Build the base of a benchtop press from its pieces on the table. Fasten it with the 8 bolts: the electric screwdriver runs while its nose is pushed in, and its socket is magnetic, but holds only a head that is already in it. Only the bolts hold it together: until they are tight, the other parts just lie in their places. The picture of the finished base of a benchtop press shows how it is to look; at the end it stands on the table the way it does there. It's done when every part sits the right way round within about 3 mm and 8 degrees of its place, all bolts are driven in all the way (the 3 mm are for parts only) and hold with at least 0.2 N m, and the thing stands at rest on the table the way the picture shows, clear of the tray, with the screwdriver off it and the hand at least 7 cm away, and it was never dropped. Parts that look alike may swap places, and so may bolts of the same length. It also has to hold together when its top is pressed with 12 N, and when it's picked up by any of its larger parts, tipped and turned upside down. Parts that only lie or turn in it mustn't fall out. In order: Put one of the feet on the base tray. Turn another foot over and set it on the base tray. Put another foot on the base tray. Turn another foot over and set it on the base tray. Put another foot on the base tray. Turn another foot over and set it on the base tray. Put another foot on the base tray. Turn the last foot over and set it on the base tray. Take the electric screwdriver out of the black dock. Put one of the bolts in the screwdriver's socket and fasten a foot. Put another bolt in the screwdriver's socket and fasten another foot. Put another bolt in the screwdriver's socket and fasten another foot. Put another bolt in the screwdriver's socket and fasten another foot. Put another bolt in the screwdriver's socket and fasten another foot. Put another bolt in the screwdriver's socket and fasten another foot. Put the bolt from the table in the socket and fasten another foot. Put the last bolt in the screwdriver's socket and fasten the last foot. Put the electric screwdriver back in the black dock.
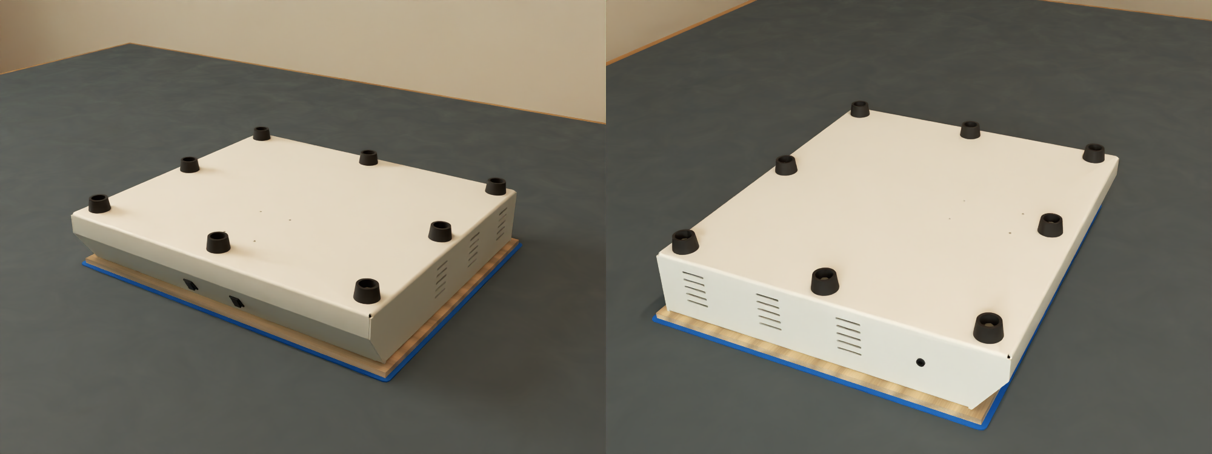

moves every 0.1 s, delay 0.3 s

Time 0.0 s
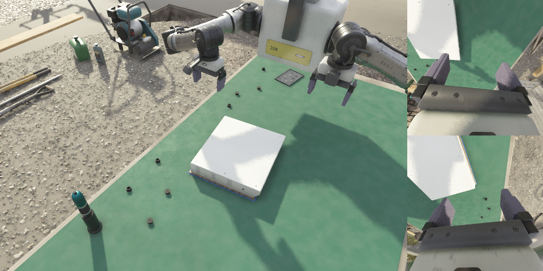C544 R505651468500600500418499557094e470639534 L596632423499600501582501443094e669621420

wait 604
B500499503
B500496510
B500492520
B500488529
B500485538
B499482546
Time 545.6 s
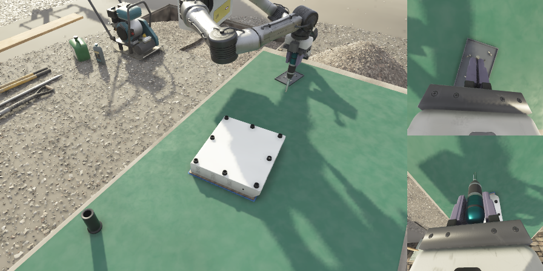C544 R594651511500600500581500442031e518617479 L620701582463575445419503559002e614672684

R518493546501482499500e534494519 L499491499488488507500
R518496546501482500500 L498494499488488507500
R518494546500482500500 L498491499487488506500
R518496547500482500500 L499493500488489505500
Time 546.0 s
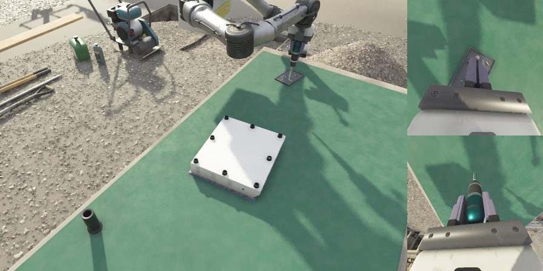C544 R601650532500600500594500466031e533616486 L620697582467559426410503543002e609677692

R517496546500482500500 L499494500490491504500
R517496546500481500500e531494530 L500495500492493503500
R517496546500482500500 L500496499494495502500e491505505
R517495544500483499500 L500497500496496502500
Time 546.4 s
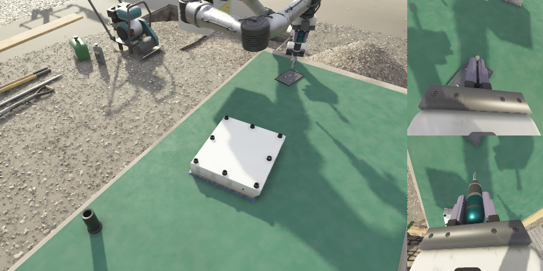C544 R609648553500600500600500494031e548614496 L619694582477542412404501526002e602683698

R515495539500485499500
R511499531500488500500
R508497521500492500500
R506498512501495500500
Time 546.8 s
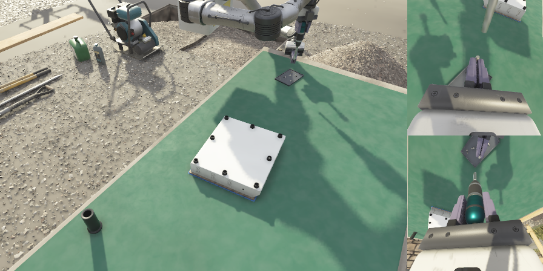C544 R616646572500600500598500521031e561611510 L619692582482534408402500519002e598685700

R503498505
R500499501
hold
hold
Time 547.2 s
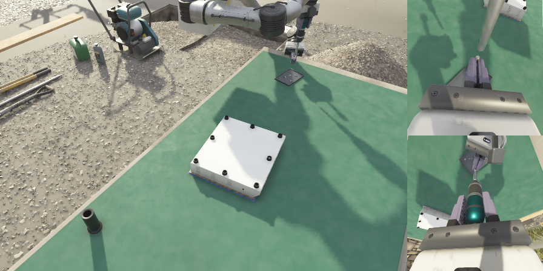C544 R619646581500600501595500532031e567611519 L619692582482534408402500519002e598686700

hold
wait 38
R500503500
R500506500
R500507500
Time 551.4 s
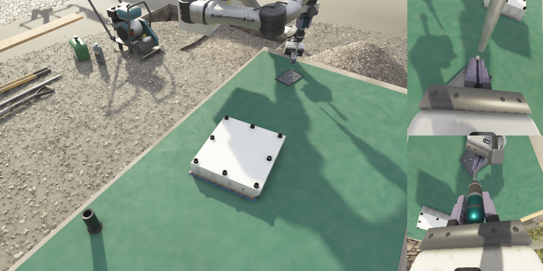C544 R618646581500600501595500531031e567611519 L619692582482534408402500519002e598686700

R500505499
R500504499
R500503500
R500502500
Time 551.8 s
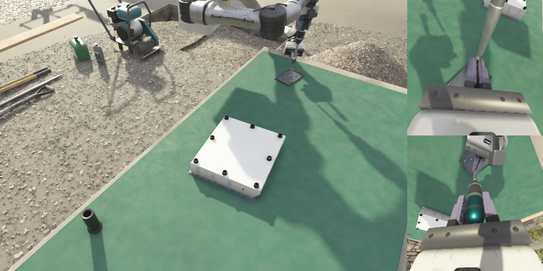C544 R618648581500600501595500531031e567613519 L619692582482534408402500519002e598686700

R500502500
hold
R501501500
R501501500
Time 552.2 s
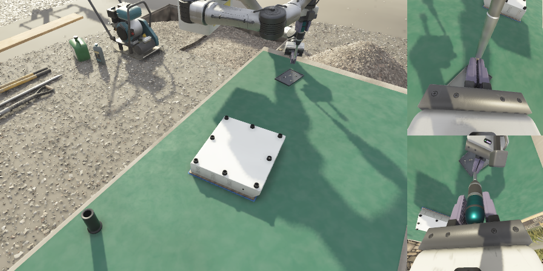C544 R618650581500600501595500531031e567614518 L619692582482534408402500519002e598686700

R500501500499501500500
R500500500499505500500
R500500500499509500500
R500500500500514500500
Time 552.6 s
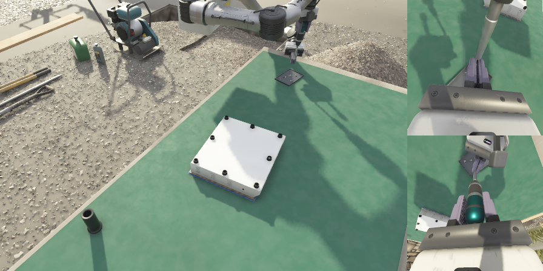C544 R619650581500600501595500531031e567614518 L619692582482534408402500519002e598686700

R500500500500518500500
R500500500500519500500
R500500500500519500500
R500500500500519500500
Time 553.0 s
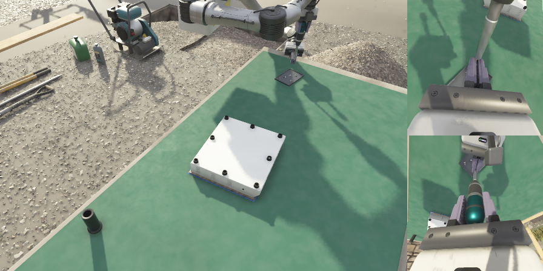C544 R618650581500600501599500515031e567614519 L619692582482534408402500519002e598686700

R500500500500519500500
R500500500500519500500 L500499500499500500500
R500500500500519500500
R500500500500519500500
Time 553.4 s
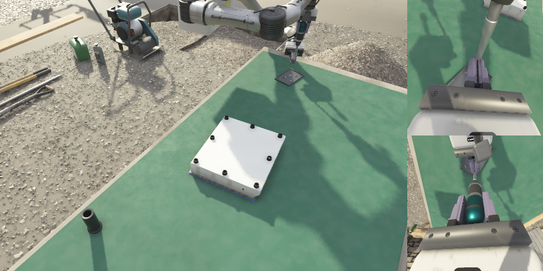C544 R618650581500600501599500485031e567614518 L619692582482534408402500519002e598686700

R501499500500518501500
R501499500500518501500e500496501
R500499501500519500500 Le501499500
R500498500500519500500
